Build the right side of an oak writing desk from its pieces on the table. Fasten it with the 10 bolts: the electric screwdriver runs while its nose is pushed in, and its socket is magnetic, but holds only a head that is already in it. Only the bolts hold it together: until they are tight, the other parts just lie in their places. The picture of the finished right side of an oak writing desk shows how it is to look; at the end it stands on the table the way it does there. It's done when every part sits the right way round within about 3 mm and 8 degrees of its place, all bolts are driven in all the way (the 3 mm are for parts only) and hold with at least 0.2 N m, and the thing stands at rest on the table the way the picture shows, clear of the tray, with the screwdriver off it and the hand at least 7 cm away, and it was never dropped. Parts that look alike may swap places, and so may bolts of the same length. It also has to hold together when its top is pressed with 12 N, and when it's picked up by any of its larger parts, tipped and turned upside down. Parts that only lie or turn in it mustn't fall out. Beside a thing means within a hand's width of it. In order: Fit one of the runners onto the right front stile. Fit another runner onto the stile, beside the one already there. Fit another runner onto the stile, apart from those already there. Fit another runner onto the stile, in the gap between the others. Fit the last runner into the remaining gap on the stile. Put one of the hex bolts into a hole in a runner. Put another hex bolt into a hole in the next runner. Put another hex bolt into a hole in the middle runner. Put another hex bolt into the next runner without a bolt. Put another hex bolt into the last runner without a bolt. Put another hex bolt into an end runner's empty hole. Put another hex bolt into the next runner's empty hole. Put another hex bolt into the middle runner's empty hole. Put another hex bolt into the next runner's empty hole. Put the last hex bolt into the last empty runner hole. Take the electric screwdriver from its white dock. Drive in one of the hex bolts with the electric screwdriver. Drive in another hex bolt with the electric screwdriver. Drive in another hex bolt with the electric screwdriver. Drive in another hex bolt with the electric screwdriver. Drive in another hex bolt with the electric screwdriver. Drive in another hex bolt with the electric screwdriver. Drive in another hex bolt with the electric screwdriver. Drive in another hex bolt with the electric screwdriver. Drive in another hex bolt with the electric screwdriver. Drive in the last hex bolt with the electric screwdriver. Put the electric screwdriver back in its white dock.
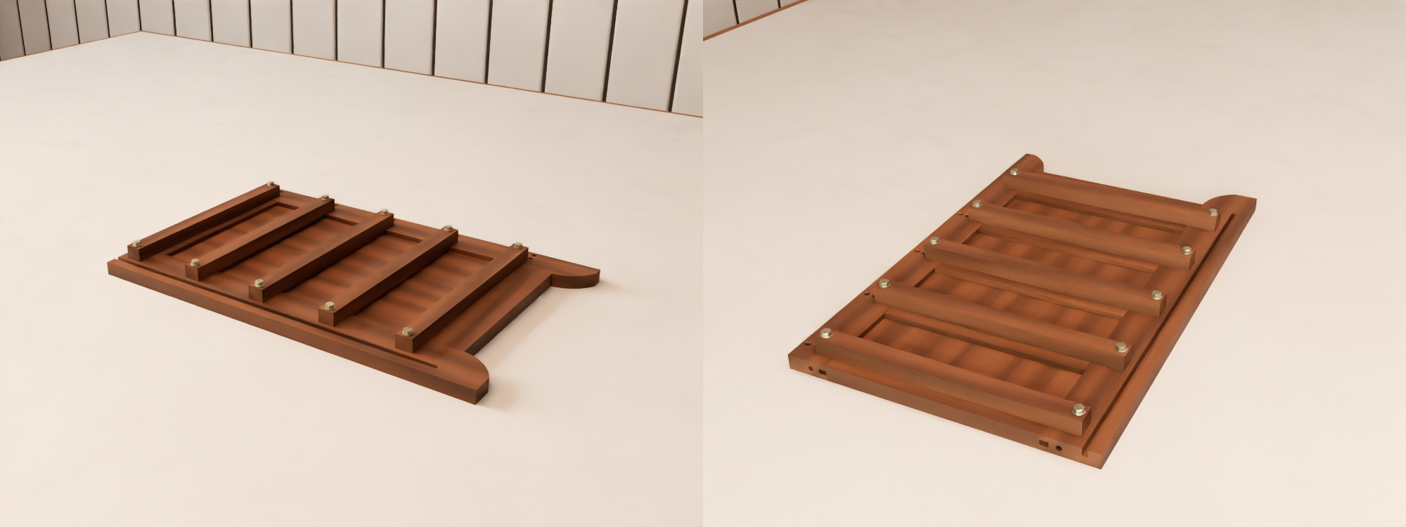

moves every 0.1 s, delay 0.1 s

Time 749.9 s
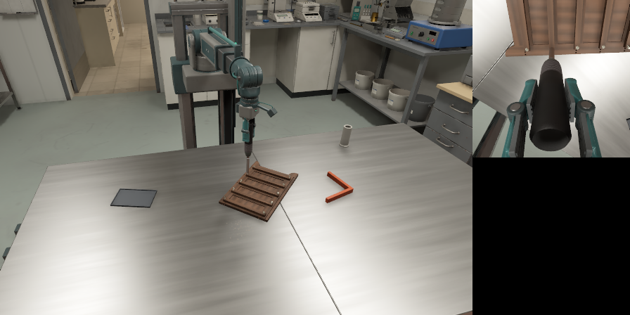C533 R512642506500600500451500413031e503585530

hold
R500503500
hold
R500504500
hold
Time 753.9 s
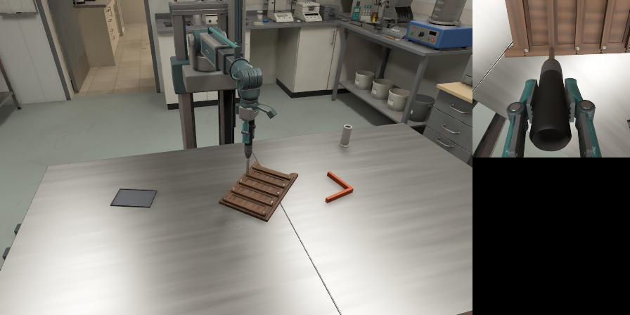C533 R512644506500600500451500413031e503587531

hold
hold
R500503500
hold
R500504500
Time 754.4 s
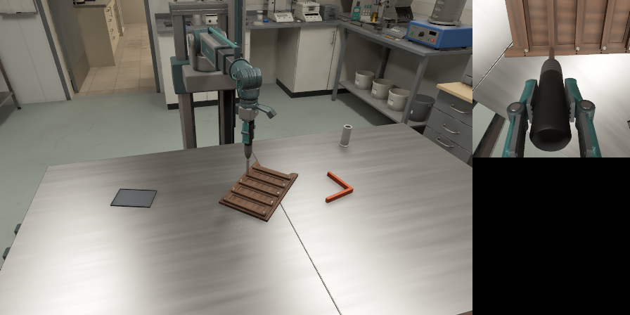C533 R512644506500600500451500413031e503587531

hold
R500504500
R500504500
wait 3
R499504500
hold
R500505500
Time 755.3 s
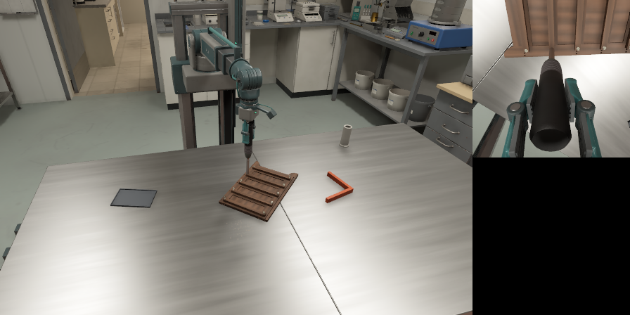C533 R512644506500600500451500413031e503587531

hold
hold
hold
hold
hold
hold
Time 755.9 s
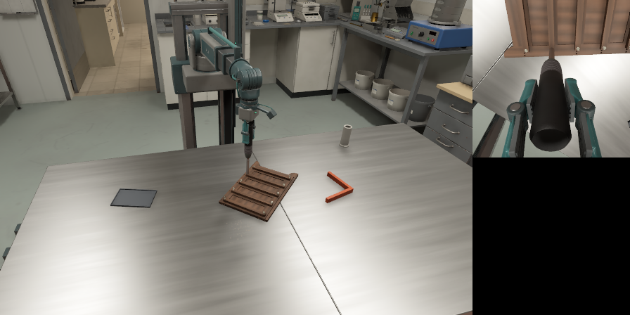C533 R512644506500600500451500413031e503587531

hold
hold
hold
hold
hold
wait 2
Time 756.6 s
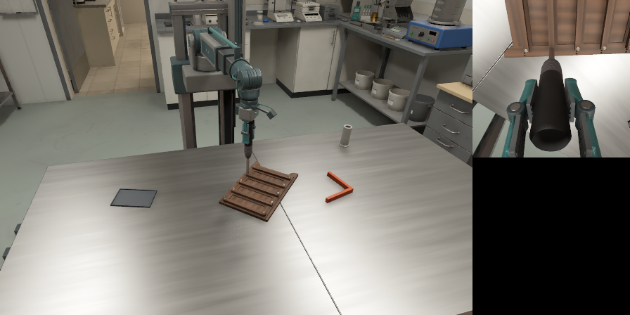C533 R512644506500600500451500413031e503587531

hold
hold
hold
hold
hold
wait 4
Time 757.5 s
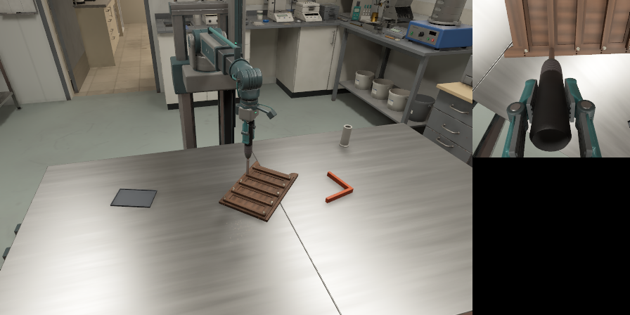C533 R512644506500600500451500413031e503587531

hold
hold
hold
hold
hold
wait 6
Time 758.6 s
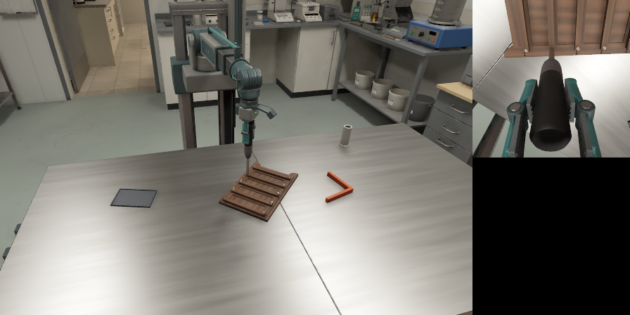C533 R512644506500600500451500413031e503587531

hold
hold
hold
hold
hold
hold
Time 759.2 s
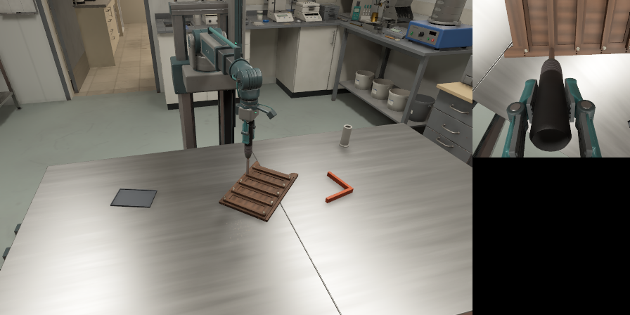C533 R512644506500600500451500413031e503587531

hold
hold
hold
hold
hold
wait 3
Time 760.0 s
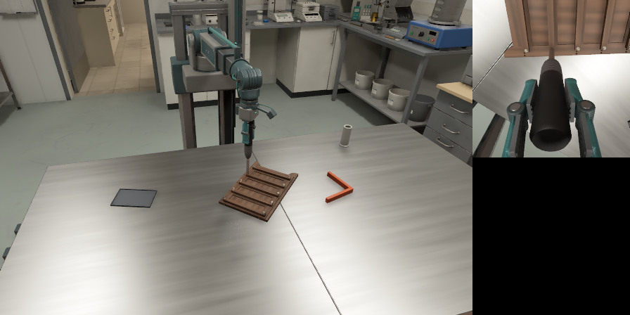C533 R512644506500600500451500413031e503587531

hold
hold
hold
hold
hold
hold
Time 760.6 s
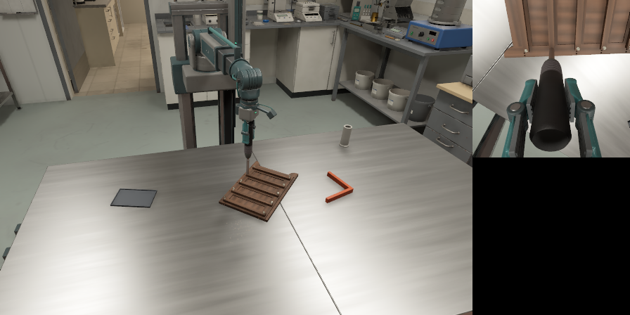C533 R512644506500600500451500413031e503587531

hold
R499503498501500499500
R498500496503500499500
R495498491506500497500
R491499484510500495500
R486502478514500492500
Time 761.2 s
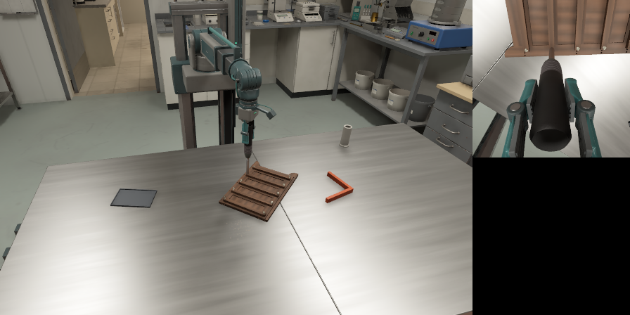C533 R511643505502600504451504413031e501587526

R482505474517500490500
R480507472519500489500
R481508470519500489500
R483509471519500490500
R486510474517500491500
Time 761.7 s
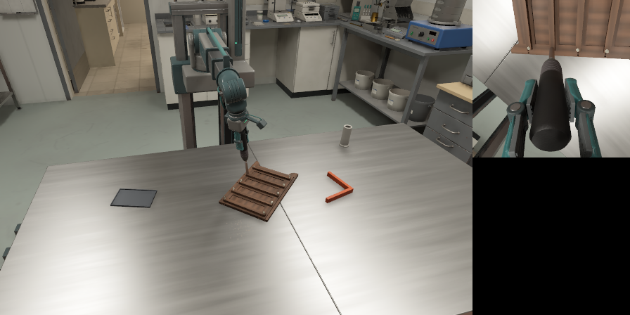C533 R505645495517595527454532417031e489591502

R489508480513500494500
R493503488508500496500
R498497494502500499500
R501491501499500501500
R504485505495500503500
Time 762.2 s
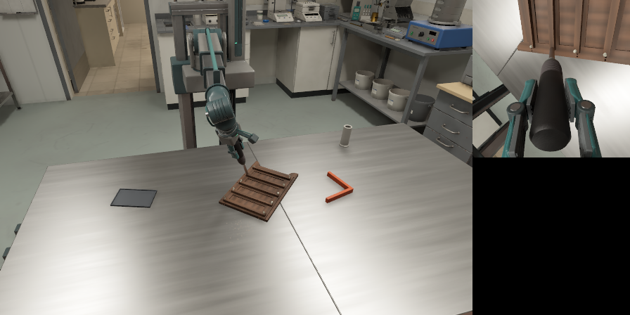C533 R501647488523588541457547423031e484595491

R506481509490500506500
R508480512486500508500
R509481514484500509500
R509484514483500509500
R507487513482500510500
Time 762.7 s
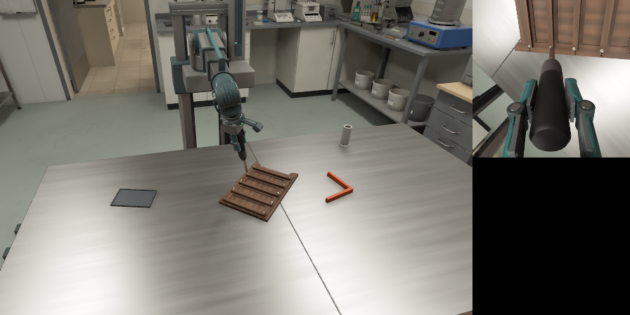C533 R504640492515595526453530417031e491585504

R506490511482500510500
R504494509483500510500
R503498507485500508500
R502500504490500505500
R501501503494500503500
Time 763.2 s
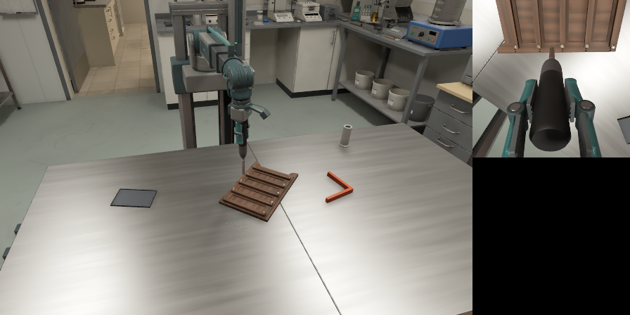C533 R506638496502600504451504413031e498582520

hold
hold
hold
R500499500
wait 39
R499499499
R498499496
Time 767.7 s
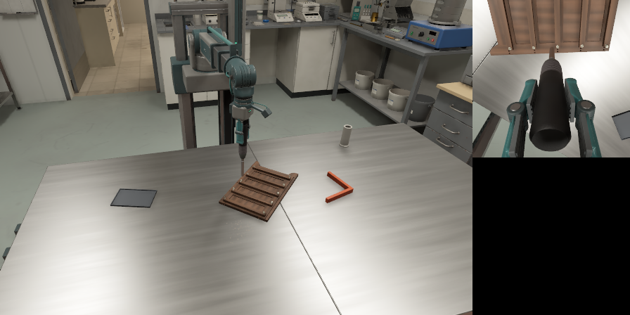C533 R506638496500600500451500413031e499582521

R497499493
R497500491
R498501491
R498502494
R499503496
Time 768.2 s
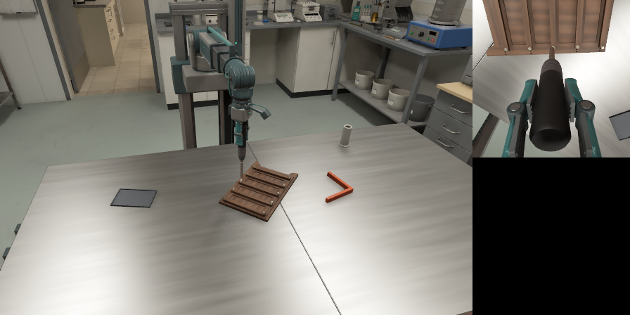C533 R505639493500600500451500413031e498583518

R499503499
R499503500
R500503500
R500503500
R500503500
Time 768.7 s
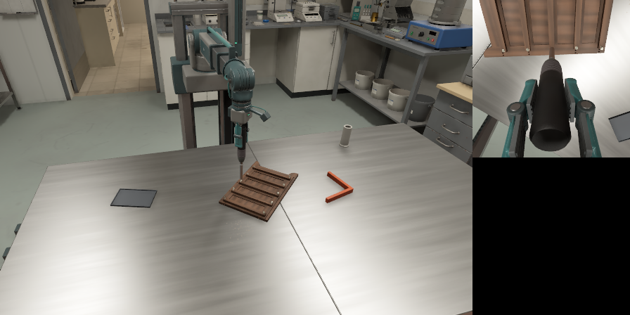C533 R505640493500600500451500413031e498584518

R500502500
hold
hold
hold
R499499501
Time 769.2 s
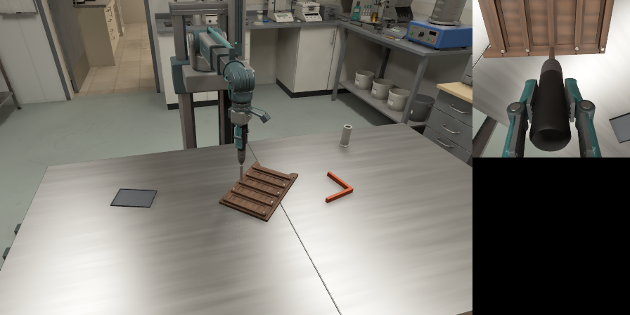C533 R505641493500600500451500413031e498585518

hold
R498499501
hold
R498499500
hold
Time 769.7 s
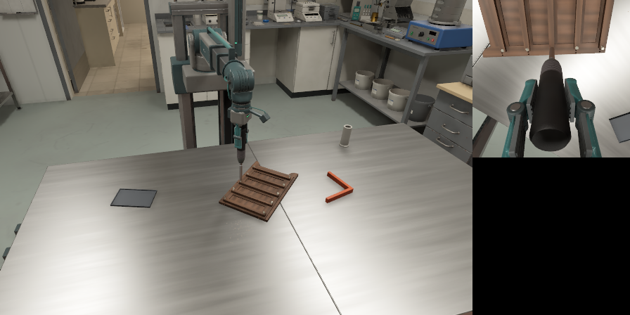C533 R504641493500600500451500413031e497585518

R499500500
hold
R500501501
hold
hold
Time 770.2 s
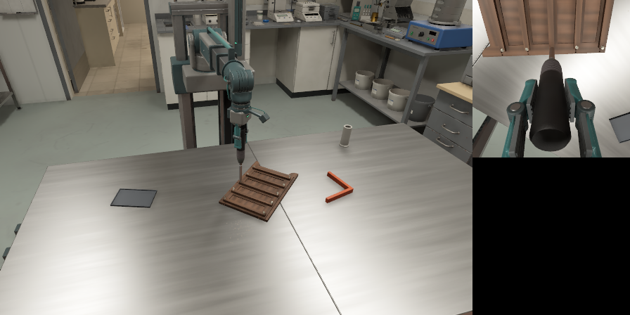C533 R504641493500600500451500413031e497585518

hold
hold
hold
hold
hold
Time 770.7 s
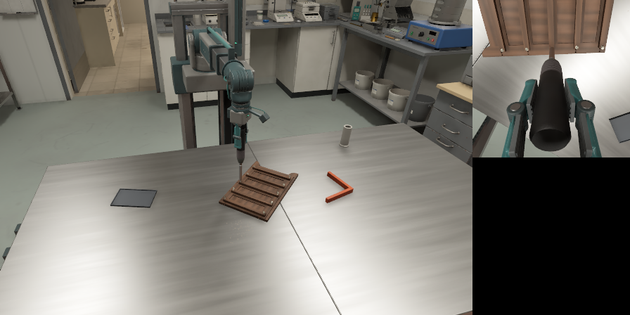C533 R504641493500600500451500413031e497585518

hold
hold
hold
R500502499
R500503499
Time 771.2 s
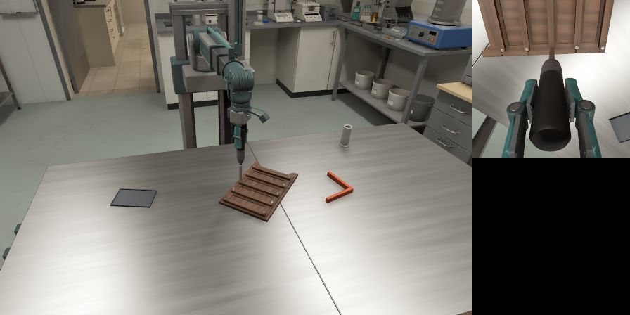C533 R504641493500600500451500413031e497585518

R500504499
R500504500
hold
hold
R500503500
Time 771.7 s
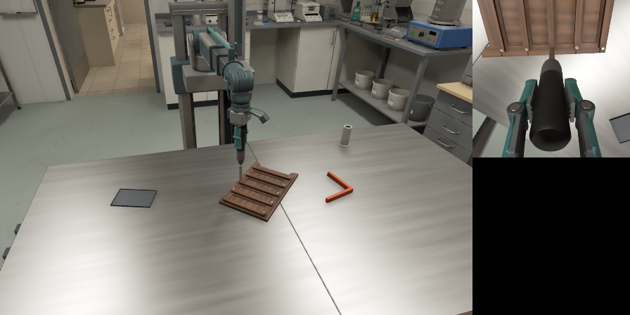C533 R504642493500600500451500413031e497585518

hold
hold
hold
hold
hold
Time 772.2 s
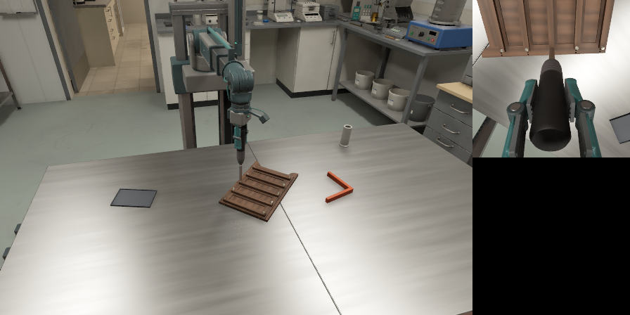C533 R504642493500600500451500413031e497585518

hold
hold
hold
hold
R500502500
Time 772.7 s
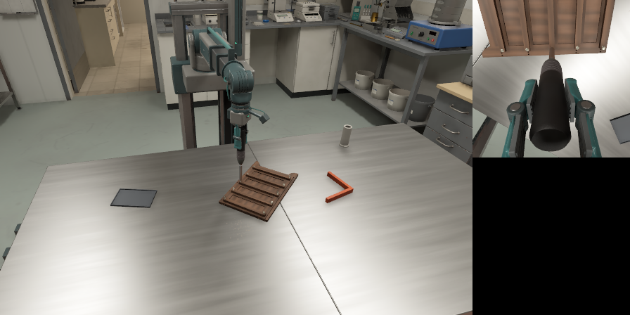C533 R504642493500600500451500413031e497585518

hold
hold
hold
hold
R500502499
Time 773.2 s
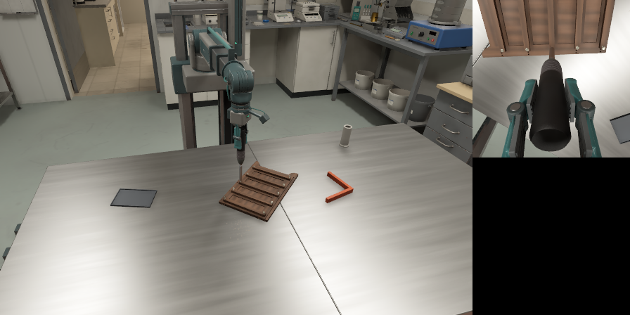C533 R504642493500600500451500413031e497585518

hold
R501503499
hold
R500503500
hold
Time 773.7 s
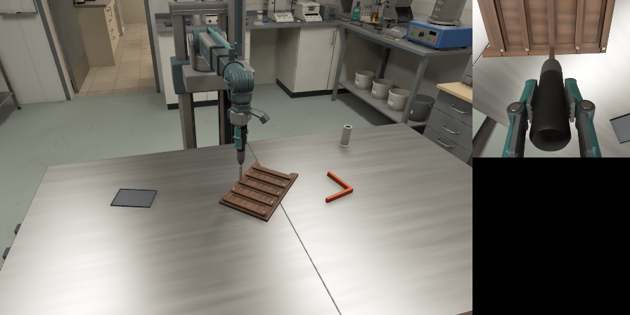C533 R504642493500600500451500413031e497586518

R500503500
R500503499
R500504499
hold
hold
